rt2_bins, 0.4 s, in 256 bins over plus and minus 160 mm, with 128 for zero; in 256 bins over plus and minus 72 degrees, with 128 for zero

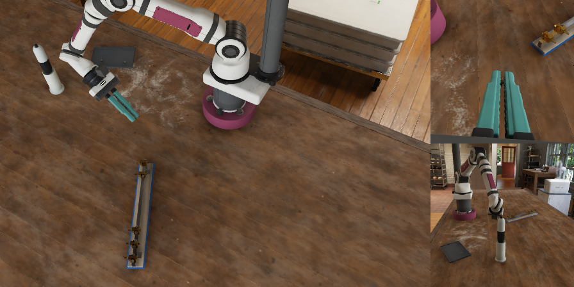R 212 -213 829, 7 79 -60, 98 -18 -11, 5. Camera 763 382 1848, -48 -27 -84, -49 87 -1

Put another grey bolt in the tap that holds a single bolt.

0 173 181 133 153 117 134 235
